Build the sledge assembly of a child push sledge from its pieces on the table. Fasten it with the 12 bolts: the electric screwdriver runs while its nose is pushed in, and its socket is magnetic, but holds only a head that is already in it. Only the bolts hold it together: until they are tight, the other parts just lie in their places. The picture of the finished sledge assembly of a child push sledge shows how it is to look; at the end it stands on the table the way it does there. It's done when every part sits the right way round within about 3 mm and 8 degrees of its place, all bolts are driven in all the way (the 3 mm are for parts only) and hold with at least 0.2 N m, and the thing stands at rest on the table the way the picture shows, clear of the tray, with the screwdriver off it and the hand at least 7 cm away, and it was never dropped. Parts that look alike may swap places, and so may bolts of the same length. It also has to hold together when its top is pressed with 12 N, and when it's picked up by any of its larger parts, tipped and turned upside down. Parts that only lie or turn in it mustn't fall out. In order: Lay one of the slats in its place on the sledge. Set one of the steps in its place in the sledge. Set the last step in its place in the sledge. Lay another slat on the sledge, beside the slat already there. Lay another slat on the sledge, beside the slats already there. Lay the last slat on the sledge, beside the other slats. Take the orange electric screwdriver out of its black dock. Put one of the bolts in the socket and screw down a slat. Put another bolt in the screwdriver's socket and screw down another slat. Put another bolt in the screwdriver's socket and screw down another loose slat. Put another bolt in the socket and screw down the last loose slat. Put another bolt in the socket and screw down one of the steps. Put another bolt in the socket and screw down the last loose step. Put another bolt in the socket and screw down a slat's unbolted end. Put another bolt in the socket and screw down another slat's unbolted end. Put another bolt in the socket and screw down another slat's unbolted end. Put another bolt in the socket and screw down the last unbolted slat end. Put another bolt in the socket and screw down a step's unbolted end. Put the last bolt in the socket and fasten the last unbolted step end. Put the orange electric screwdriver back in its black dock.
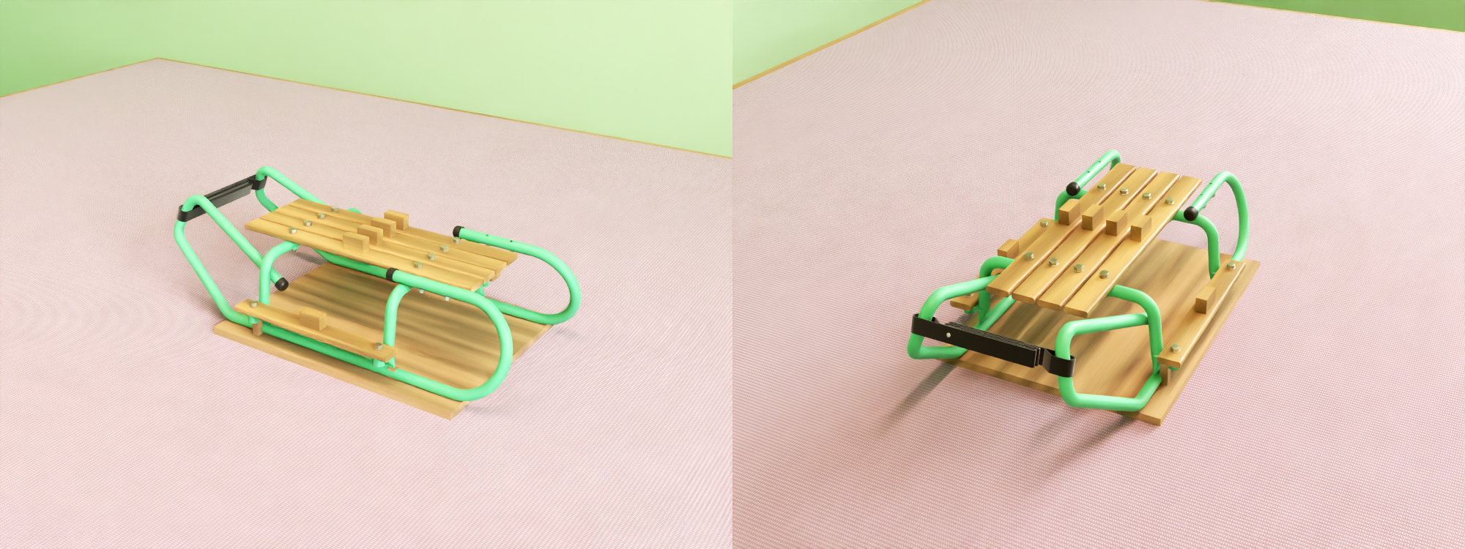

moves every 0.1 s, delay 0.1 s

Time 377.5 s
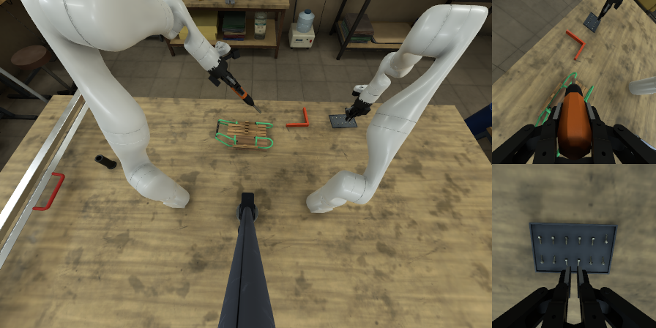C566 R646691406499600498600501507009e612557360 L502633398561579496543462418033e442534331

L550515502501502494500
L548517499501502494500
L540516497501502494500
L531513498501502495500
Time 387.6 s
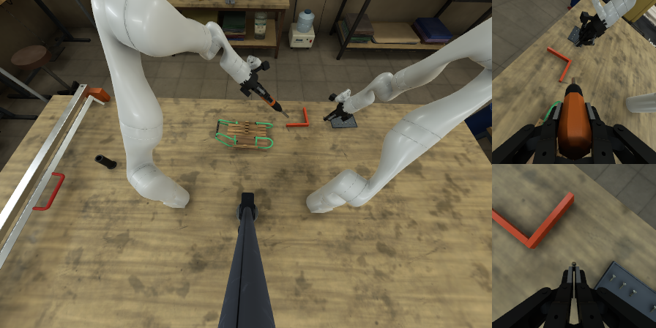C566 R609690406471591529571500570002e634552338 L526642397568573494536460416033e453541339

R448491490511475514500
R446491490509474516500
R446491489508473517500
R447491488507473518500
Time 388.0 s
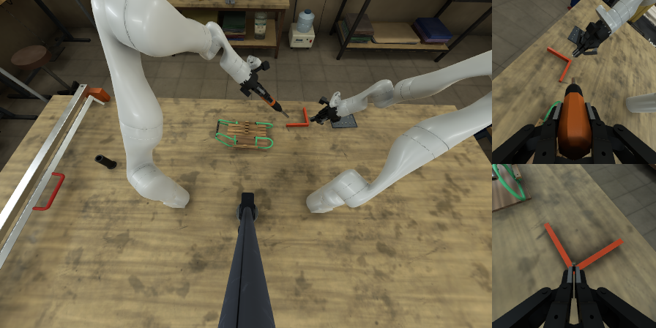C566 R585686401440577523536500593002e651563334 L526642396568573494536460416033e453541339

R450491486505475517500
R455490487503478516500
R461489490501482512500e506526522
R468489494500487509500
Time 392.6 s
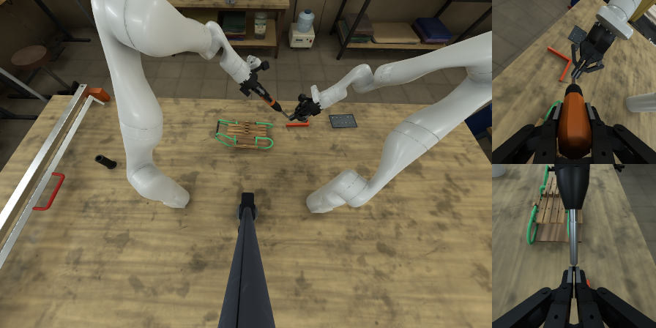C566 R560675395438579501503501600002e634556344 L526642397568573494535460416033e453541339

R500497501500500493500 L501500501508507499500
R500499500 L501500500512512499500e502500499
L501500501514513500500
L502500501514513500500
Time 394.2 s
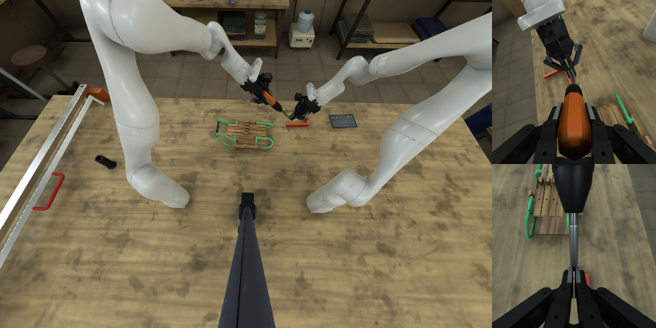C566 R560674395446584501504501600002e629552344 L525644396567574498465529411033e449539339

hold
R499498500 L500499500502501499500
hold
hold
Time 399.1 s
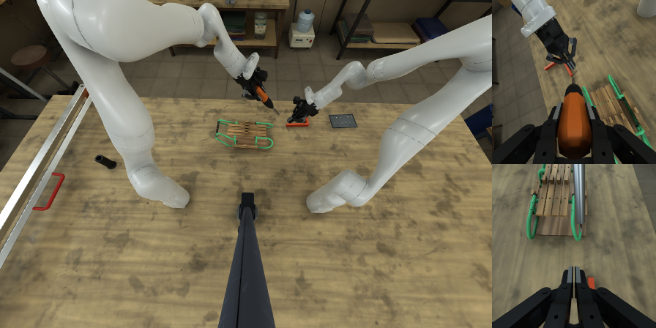C566 R556678393443582498502503600002e631556347 L513634393552585507462530412033e448533321

R471496493498499503500 L472496490498489516500e511498473
R469496491498498503500 L471496490497488516500e515501476
R465497489498498503500 L469496489496487517500e521504479
R462497488498498504500 L469496488494486518500e525507483
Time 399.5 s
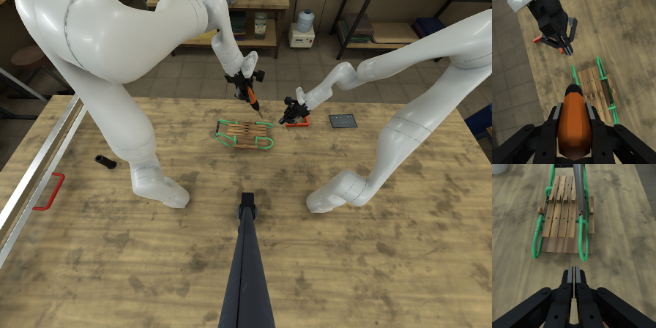C566 R543677389439579494499506600002e627557351 L501632388528595510473518406033e454533310

R458496487498498504500 L468495486493484518500
R456496485497497504500 L468495486492484518500
R453496483497497505500 L473499489492486515500
R453498484497497505500e483509519 L480505493493489511500e524512505
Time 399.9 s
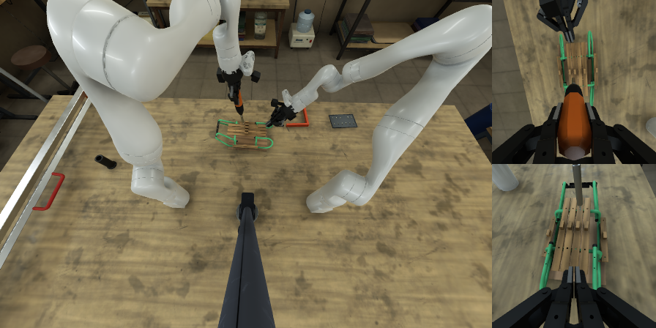C566 R524675384435575489495510599002e621560358 L488630383503600503491504400033e462536308

R458501485498498505500 L487509496496493507500
R467504489499498504500 L493510498
R479508492499499503500 L498507499
R487510496 L499503499499500501500
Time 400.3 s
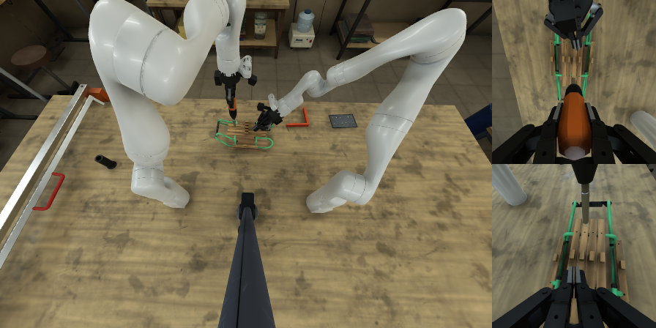C566 R509677378431571485491512599002e616565366 L485634382497600500497500400033e467538309

R495512498 L500500500
R499510500
R501508501
R500505501
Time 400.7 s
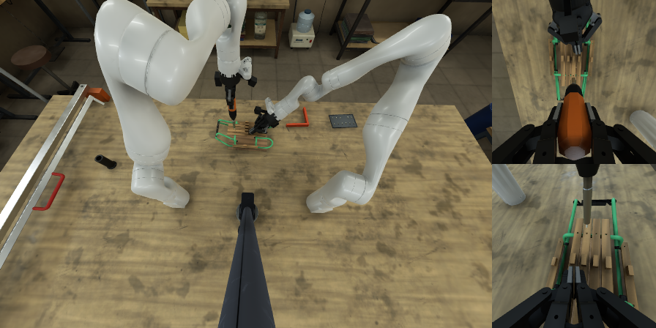C566 R508680378431570485491512599001e616569369 L485635382496600499497499400033e467538309

R500505501
hold
R500505500
R500505500499500500497
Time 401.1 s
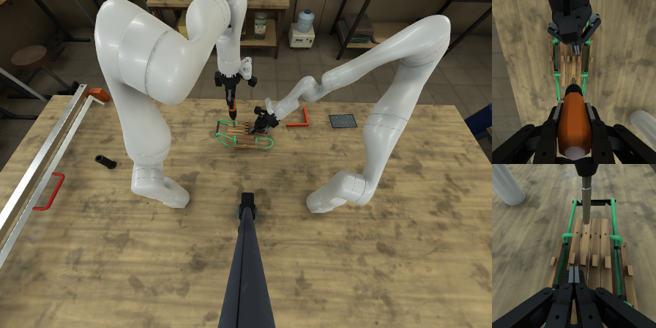C566 R508680378430570485491512599000e616569369 L485635382496600499497499400033e467538309

hold
hold
R500505500500500499500
hold
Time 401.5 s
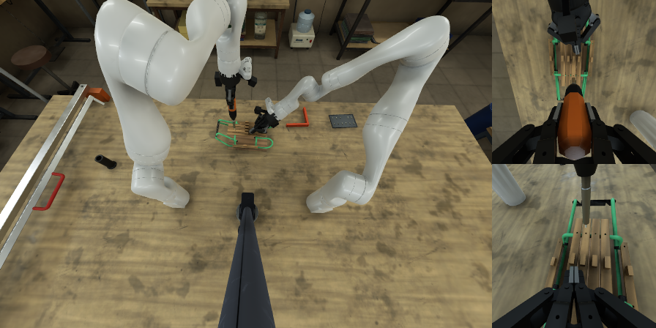C566 R508680378430570485491513599000e616569369 L485635382496600499497499400033e467538309

hold
hold
hold
hold
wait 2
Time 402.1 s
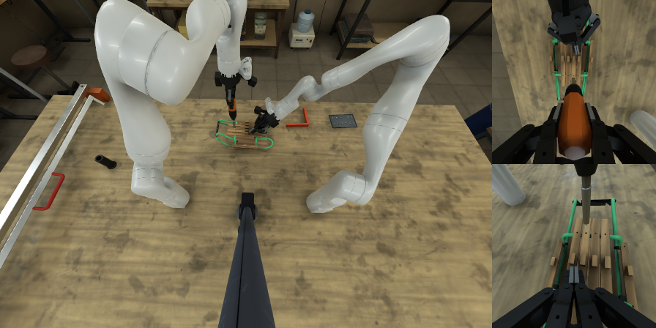C566 R508680378430570485491512599000e616569369 L485635382496600499497499400033e467538309

hold
hold
hold
hold
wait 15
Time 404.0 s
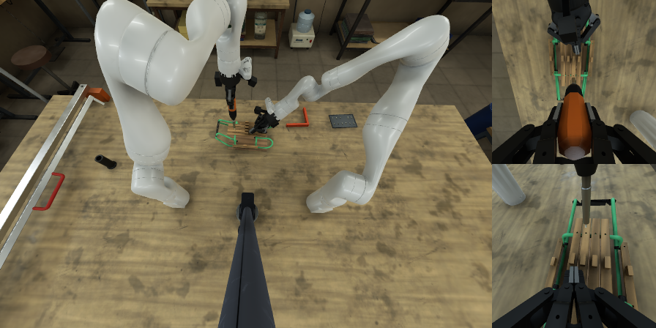C566 R508680378430570485491512599000e616569369 L485635382496600499497499400033e467538309

hold
hold
hold
hold
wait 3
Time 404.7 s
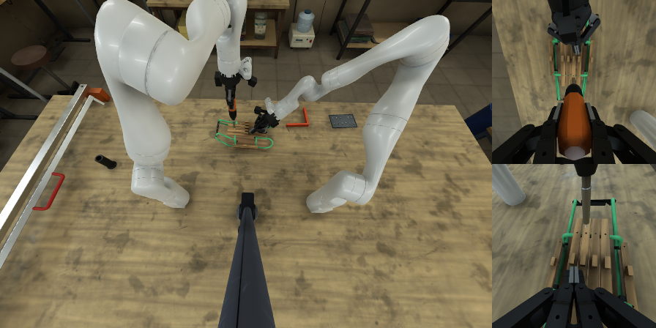C566 R508680378430570485491512599000e616569369 L485635382496600499497499400033e467538309

hold
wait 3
L501500500
L502503500
L502505500
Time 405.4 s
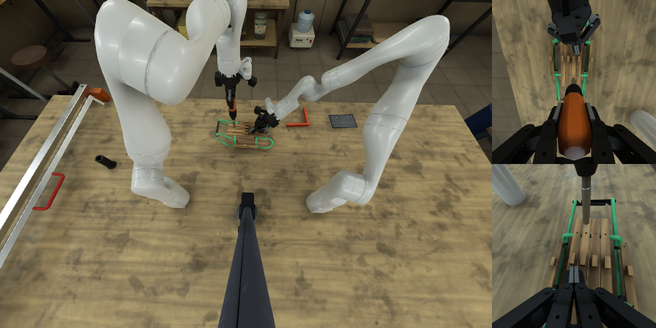C566 R508680378430570485491512599000e616569369 L485635382496600499497499400033e468539309

L501505500
L501504500
L501503500
hold
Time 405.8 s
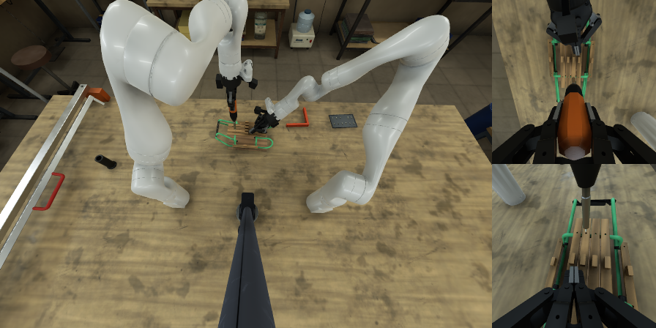C566 R508680378430570485491512599000e616569369 L486638382496600499497499400033e469539310

hold
L500500500
hold
hold
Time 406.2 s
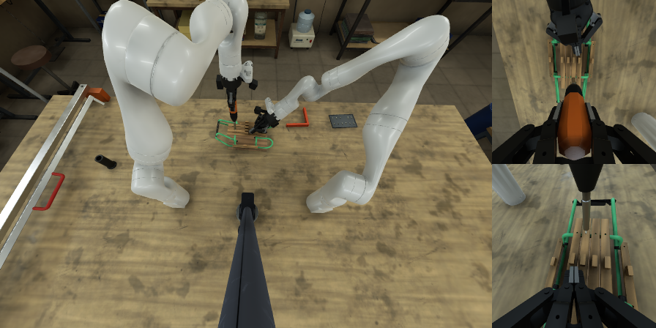C566 R508680378430570485491512599000e616569369 L486638382496600499497499400033e469539310

L500499500
hold
L500500500
L499500500
hold
L499499500
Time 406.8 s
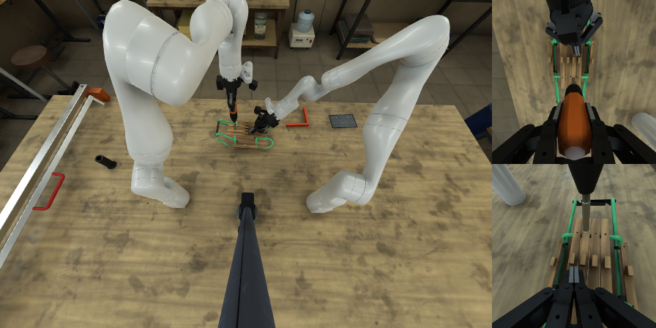C566 R508680378430570485491512599000e616569369 L486639382496600499497499400033e469539310

L500499500
hold
hold
hold
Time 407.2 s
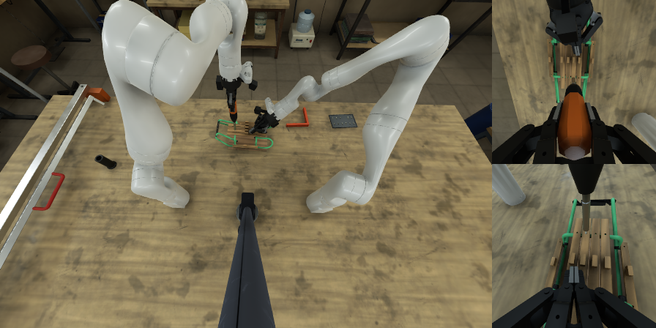C566 R508680378430570485491512599000e616569369 L486639382496600499497499400033e469539310

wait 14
L500500500
L501501500
L500501500
L500501500
L500502501
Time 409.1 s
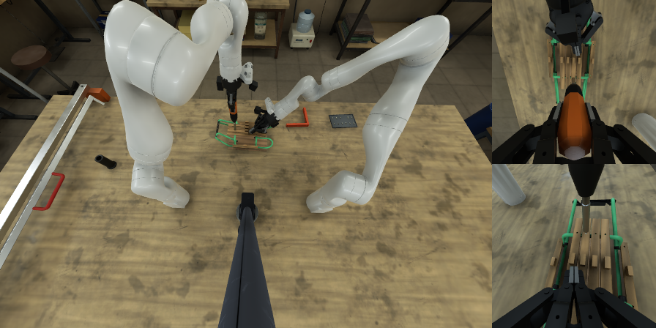C566 R508680378430570485491512599000e616569369 L486639382496600499497499400033e469539310

L500502501
L500502501
L500503501
L500504500
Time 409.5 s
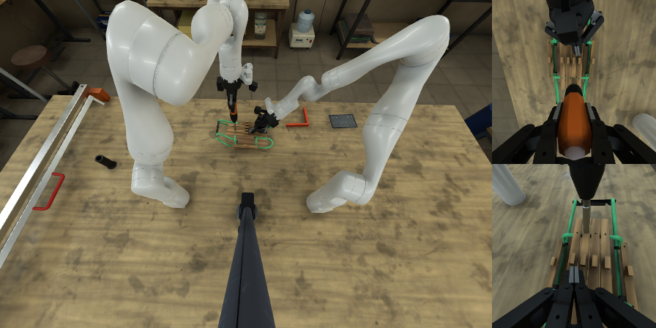C566 R508680378430570485491512599000e616569369 L486640382496600499497499400033e469540311

L500505500
L500505500
hold
L500504500
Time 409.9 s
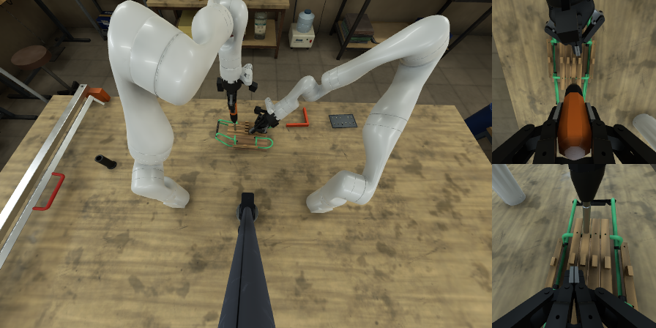C566 R508680378430570485491512599000e616569369 L486641382496600499497499400033e470540311

hold
hold
hold
L500504499
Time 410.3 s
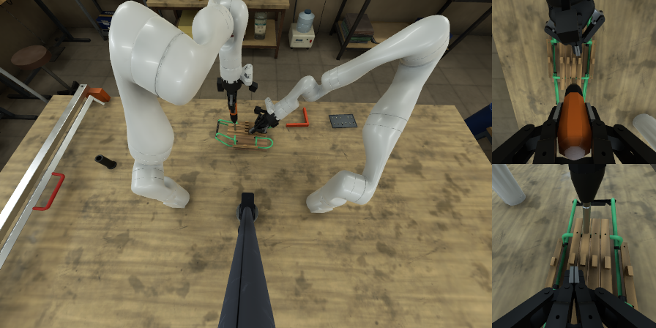C566 R508680378430570485491512599000e616569369 L486641382496600499497499400033e470540311

hold
hold
hold
L501504499
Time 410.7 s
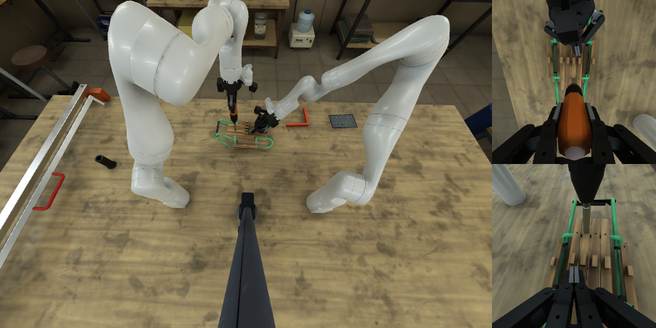C566 R508680378430570485491512599000e616569369 L486641382496600499497499400033e469540310

hold
hold
hold
hold
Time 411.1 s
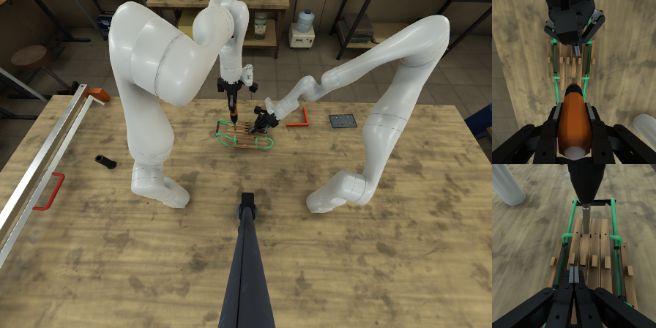C566 R508680378430570485491512599000e616569369 L486641382496600499497499400033e470540310

hold
L500504500
hold
hold
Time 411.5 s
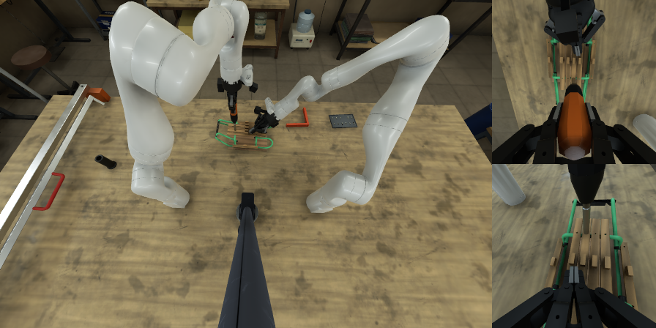C566 R508680378430570485491512599000e616569369 L486641382496600499497499400033e470540311

L500504499
hold
hold
hold
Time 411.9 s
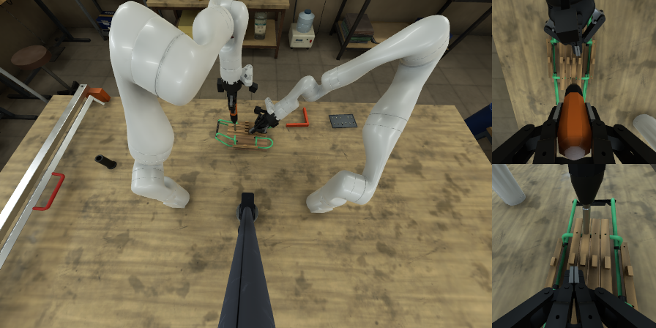C566 R508680378430570485491512599000e616569369 L486642382496600499497499400033e470540311

hold
L500504499
hold
hold
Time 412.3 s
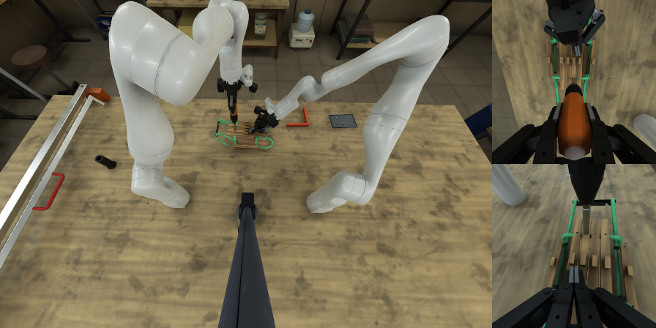C566 R508680378430570485491512599000e616569369 L486642382496600499497499400033e470540311

L500504500
hold
hold
hold
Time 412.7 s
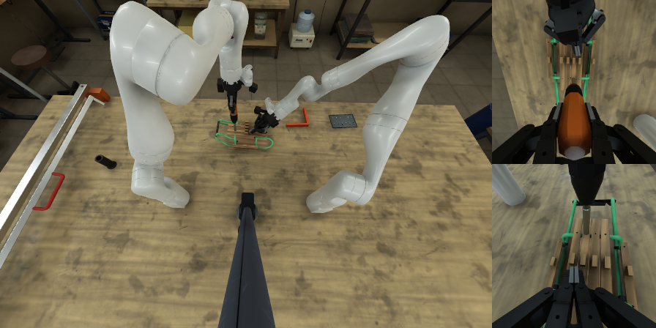C566 R508680378430570485491512599000e616569369 L486642382496600499497499400033e470540311

hold
hold
L500504499
hold
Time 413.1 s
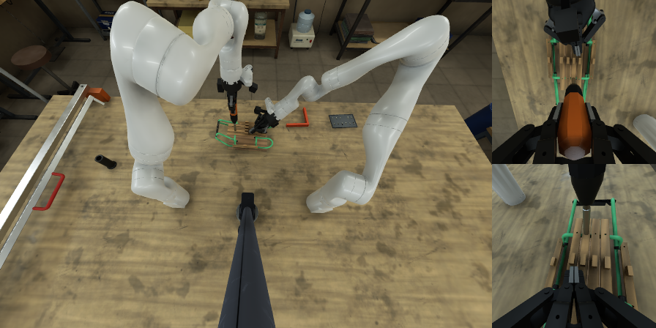C566 R508680378430570485491512599000e616569369 L486642382496600499497499400033e470540311

hold
L499503500
hold
hold
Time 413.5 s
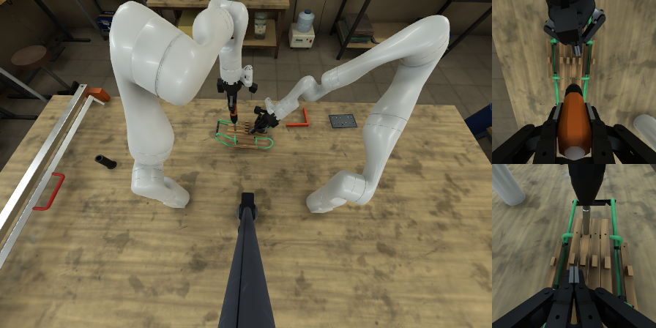C566 R508680378430570485491512599000e616569369 L486642382497600499498499400033e470540311

L500504500
hold
hold
hold
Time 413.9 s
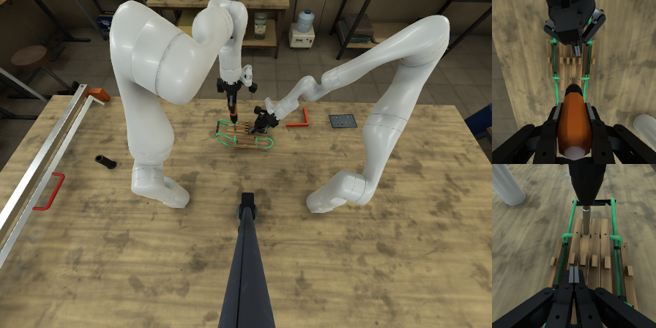C566 R508680378430570485491512599000e616569369 L486642382496600499497498400033e470540311

hold
hold
hold
hold
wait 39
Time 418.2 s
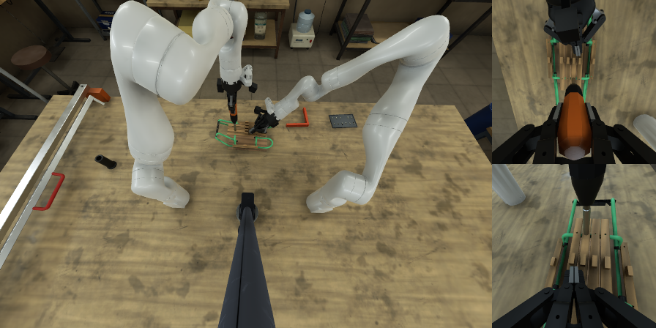C566 R508680378430570485491512599000e616569369 L486642382496600499497498400033e470540311

hold
hold
hold
hold
hold
hold
hold
hold
hold
L500503500
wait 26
L500502500
L500500499
L500498499
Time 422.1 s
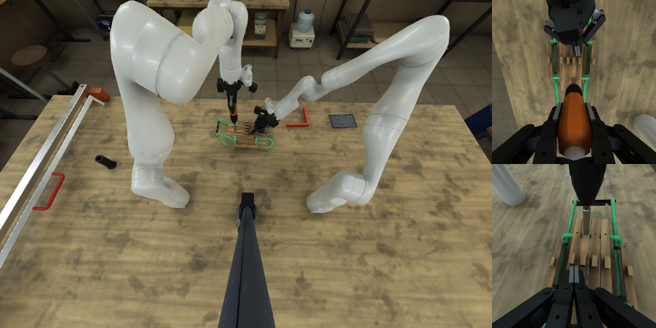C566 R508680378430570485491512599000e616569369 L486642382496600498497498400033e469540311

L500497499
L500495500
R501504500 L499492500
R501502500 L499487500
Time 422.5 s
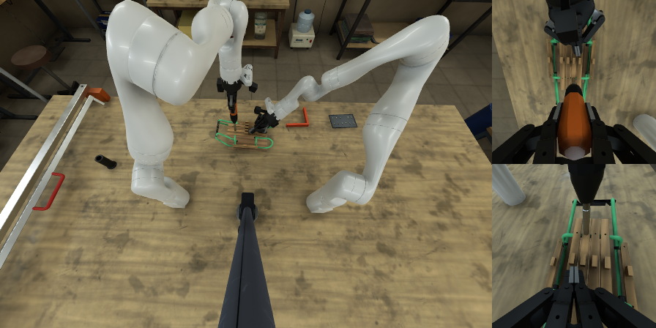C566 R508680378430570485491512599000e616569369 L486641382496600499497499400033e469539310

R502497500 L500484500e498499497
R505492501500501499503 L501483500
R511488503500504498500 L500484500
R519488507500507497500 L501484500
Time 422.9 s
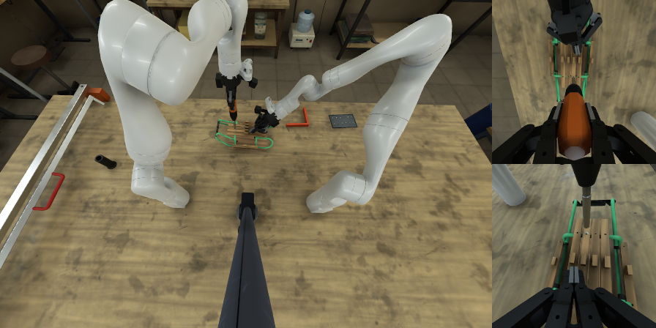C566 R510678379431571486493513599004e616565366 L486634382496600499497499400033e467538309

R530494511500511495500 L504483501501502499500
R540501514500514493500 L509480503503504496500
R547504515500517491500 L516478506505508492500
R551505515500519491500 L524478510507512488500
